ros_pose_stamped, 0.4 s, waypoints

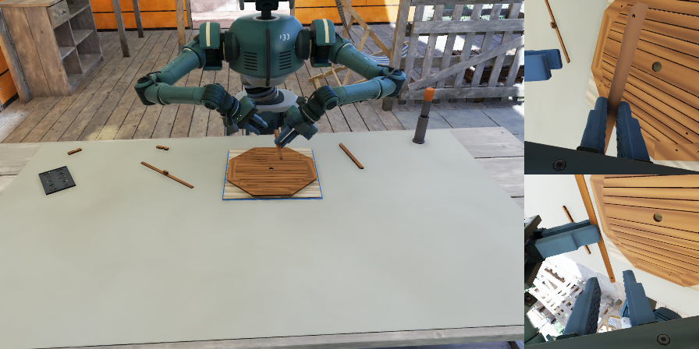R 414 -44 184, -30 67 -68, -1 -71 -70, 26. L 442 21 143, 0 -68 -73, -2 73 -68, 12. Base. Camera 1610 -84 793, -83 3 -55, 5 100 -1
right_pose: {position: {x: 0.4135, y: -0.0440, z: 0.1841}, orientation: {x: -0.914, y: -0.054, z: 0.144, w: 0.375}}
right_gripper: {position: 0.0257}
left_pose: {position: {x: 0.4425, y: 0.0208, z: 0.1427}, orientation: {x: 0.007, y: -0.930, z: 0.368, w: 0.003}}
left_gripper: {position: 0.0118}
base: {forward: 0.0000, left: 0.0000, turn_left: 0.000}

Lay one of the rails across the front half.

right_pose: {position: {x: 0.4115, y: -0.0400, z: 0.1801}, orientation: {x: -0.914, y: -0.055, z: 0.144, w: 0.375}}
left_pose: {position: {x: 0.4425, y: 0.0057, z: 0.1455}, orientation: {x: 0.002, y: -0.924, z: 0.383, w: 0.002}}
left_gripper: {position: 0.0000}
base: {forward: -0.0001, left: 0.0001, turn_left: 0.000}
